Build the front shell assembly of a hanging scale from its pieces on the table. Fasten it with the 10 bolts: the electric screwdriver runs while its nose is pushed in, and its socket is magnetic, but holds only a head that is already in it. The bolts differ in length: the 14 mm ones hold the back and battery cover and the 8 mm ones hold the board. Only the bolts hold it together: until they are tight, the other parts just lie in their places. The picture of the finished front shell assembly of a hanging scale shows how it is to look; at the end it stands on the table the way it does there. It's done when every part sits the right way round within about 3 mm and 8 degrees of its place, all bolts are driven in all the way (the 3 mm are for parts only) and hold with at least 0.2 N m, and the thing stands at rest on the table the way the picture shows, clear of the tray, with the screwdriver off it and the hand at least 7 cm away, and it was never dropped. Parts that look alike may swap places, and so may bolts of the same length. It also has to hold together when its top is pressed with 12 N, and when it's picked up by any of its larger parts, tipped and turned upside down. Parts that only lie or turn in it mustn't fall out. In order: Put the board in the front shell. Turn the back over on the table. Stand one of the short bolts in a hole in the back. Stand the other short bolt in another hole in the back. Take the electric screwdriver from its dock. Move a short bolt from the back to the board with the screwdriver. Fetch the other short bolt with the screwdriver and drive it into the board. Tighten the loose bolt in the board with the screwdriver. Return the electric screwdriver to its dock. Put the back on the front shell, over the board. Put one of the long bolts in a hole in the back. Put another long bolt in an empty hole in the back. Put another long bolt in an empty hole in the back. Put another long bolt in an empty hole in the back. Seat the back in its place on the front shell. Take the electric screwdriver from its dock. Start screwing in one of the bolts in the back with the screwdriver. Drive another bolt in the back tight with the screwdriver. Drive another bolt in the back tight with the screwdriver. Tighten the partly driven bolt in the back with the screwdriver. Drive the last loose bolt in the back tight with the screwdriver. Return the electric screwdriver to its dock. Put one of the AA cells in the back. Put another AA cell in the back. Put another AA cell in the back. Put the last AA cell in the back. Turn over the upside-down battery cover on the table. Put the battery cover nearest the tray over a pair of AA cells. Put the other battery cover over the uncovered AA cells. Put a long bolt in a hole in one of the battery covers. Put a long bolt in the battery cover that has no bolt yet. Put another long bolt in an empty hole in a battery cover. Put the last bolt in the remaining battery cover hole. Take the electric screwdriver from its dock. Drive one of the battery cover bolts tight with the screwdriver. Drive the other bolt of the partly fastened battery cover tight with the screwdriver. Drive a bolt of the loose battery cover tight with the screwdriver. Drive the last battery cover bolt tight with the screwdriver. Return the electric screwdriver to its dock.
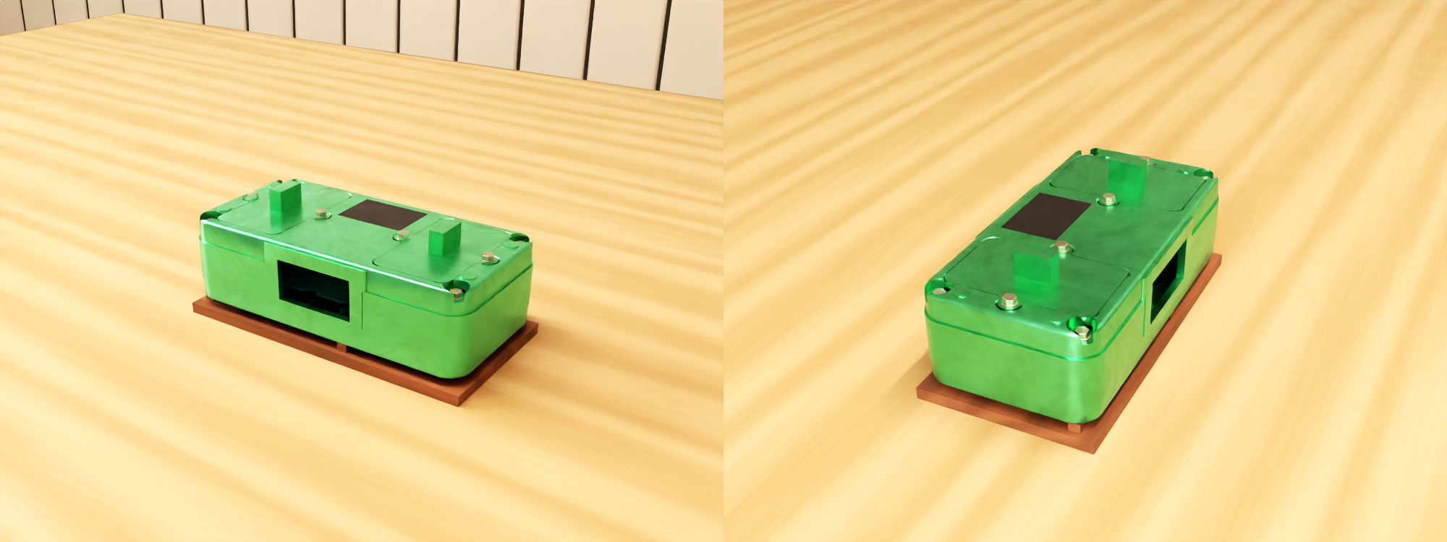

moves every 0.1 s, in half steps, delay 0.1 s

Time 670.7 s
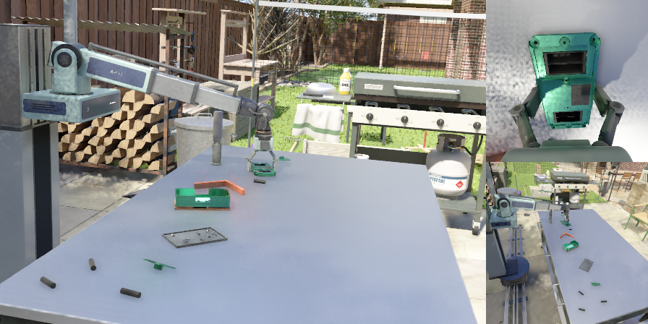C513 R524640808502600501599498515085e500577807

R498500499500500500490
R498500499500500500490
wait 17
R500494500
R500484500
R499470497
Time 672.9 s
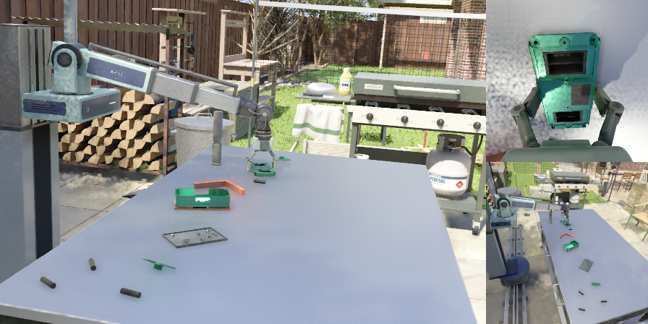C513 R524639808502600501599498515085e499577807

R496458495500498500500
R491456482500492500500
R482460466500486500500
R470470444500476500500
R459476424500466500500
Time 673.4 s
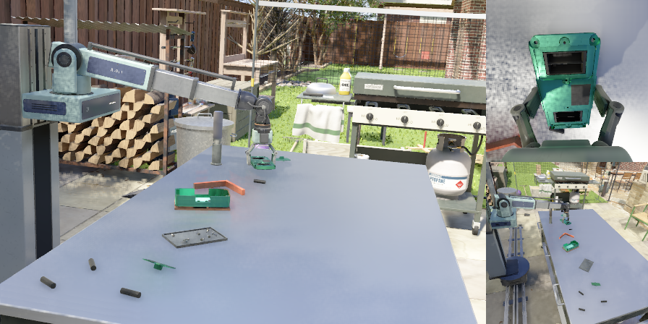C513 R522632804502600501598498520085e498571805

R452480407500458500500
R445482395500454500500
R441486388500452500500
R440488385500450500500
R439490384497450501500
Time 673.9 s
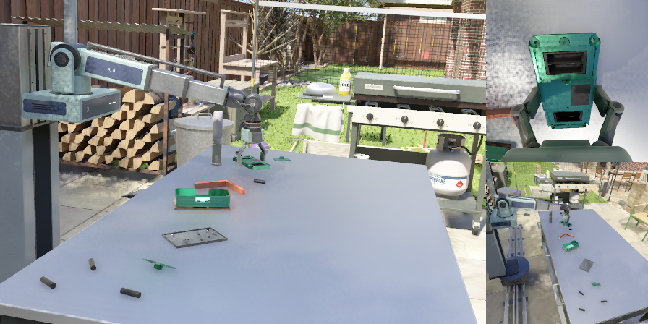C513 R512628784502600501587498549085e488567788

R439492384497450501500
R440492385497450501500
R440492385500448500500
R440490385500448500500
R439490386500448500500
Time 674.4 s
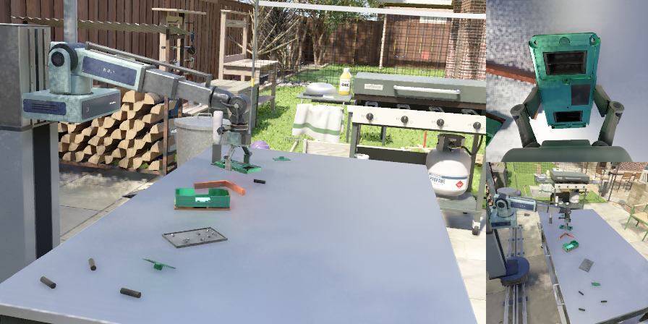C513 R499626760502600501563498577085e476565767

R439492386499450502500
R441494388499450502500
R442494386499450502500
R440494385500450500500
R442496386500450500500
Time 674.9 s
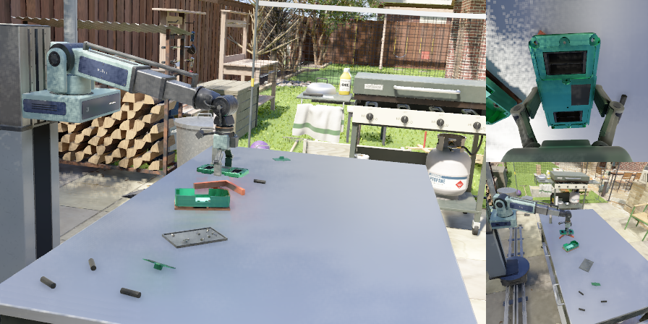C513 R487625735502600501531499595085e466564747

R444496390498452499500
R449496400497456501500
R454496414497462501500
R464496432499470502500
R473496448500476500500
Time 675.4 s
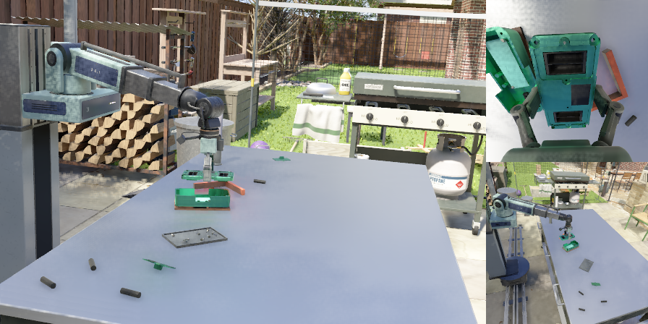C513 R476625714502600500499500600085e456564728

R480496462500482500500
R485496473500488500500
R490498483
R495498489500496500500
hold
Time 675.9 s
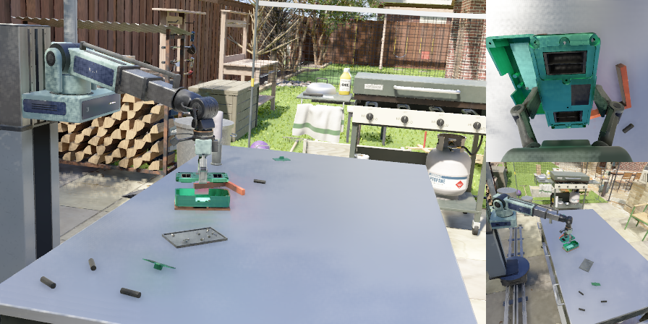C513 R473624707502600500488500599085e453563721

hold
hold
hold
hold
hold
hold
hold
hold
hold
hold
hold
hold
hold
hold
hold
hold
hold
R498498499
hold
hold
hold
R500500500
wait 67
R500498500
R502498494
R500496486
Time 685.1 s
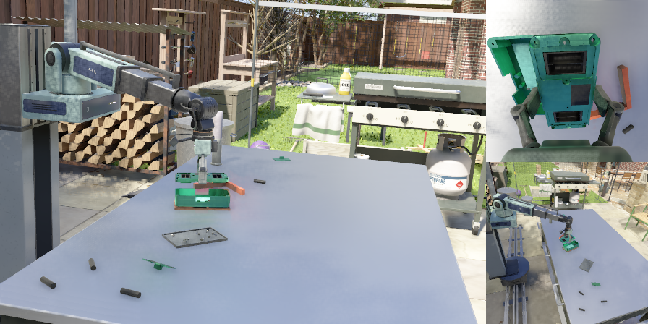C513 R472624706502600500488500599085e452563720

R502494468502498501500
R504494452
R508494435501498503500
R509498426501498503500
R507504430
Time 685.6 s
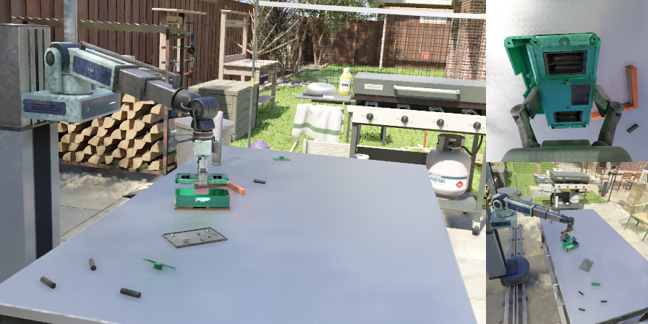C513 R473623699501600501487499599085e454563713

R505512443502500501500
R503522463502500501500
R502526479
R500526493
R501522498
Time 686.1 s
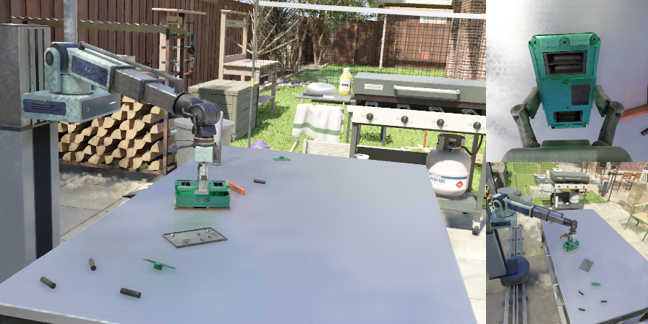C513 R474626688500600502486498599085e457566702

R500516500
R502510501
R500506500
hold
hold
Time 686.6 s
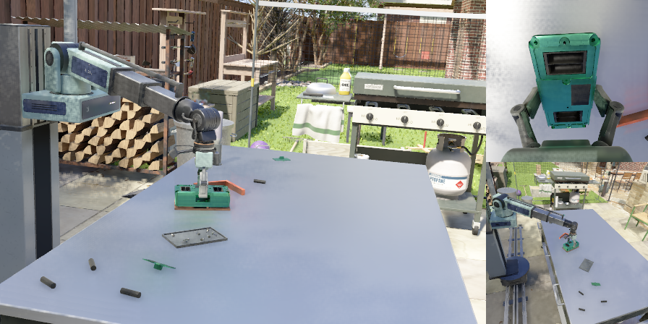C513 R474630688500600502486498599085e457568702

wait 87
R500500500
R500498500
hold
R503496499
R503498499
R503502499
hold
hold
hold
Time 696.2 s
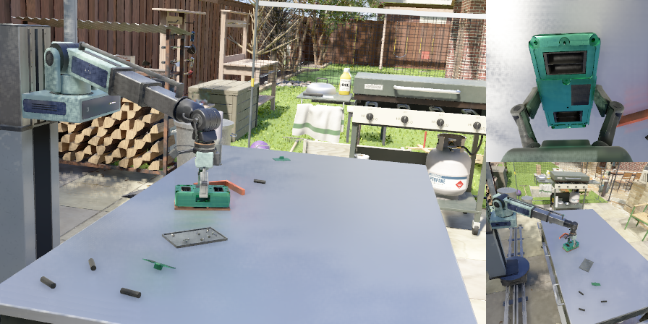C513 R475630688500600502486498599085e457568702

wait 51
R500502500
hold
hold
hold
hold
hold
hold
hold
hold
hold
hold
hold
hold
hold
hold
hold
hold
hold
hold
hold
hold
hold
hold
hold
hold
hold
hold
hold
hold
hold
hold
hold
hold
hold
R500504500500500500514
hold
hold
hold
hold
hold
hold
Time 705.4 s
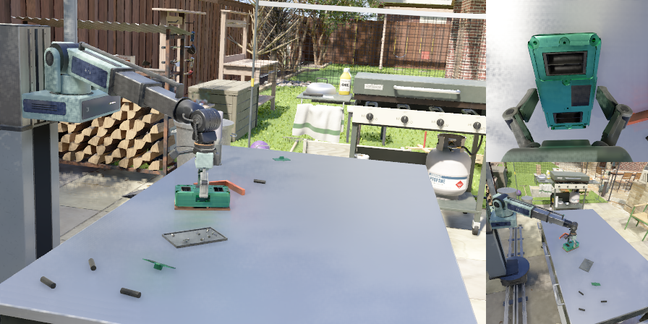C513 R475630688500600502486498599096e457569702

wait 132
R500496500
R500488500
R500472500
R500454500
R498440499500502500500
R499436494500508500500
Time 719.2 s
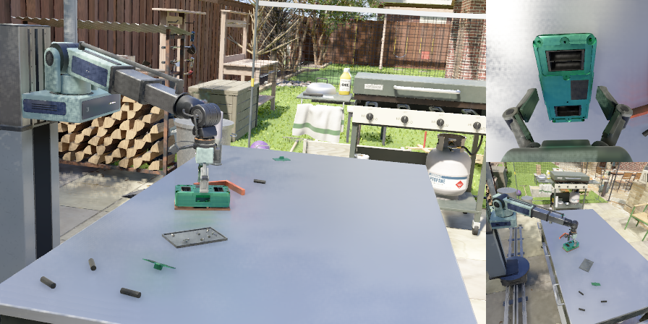C513 R475625688500600502486498599096e457565702

R498440484500518500460
R497452472500530500460
R497466457500544500460
R496478442500558500460
R495488432500568500460
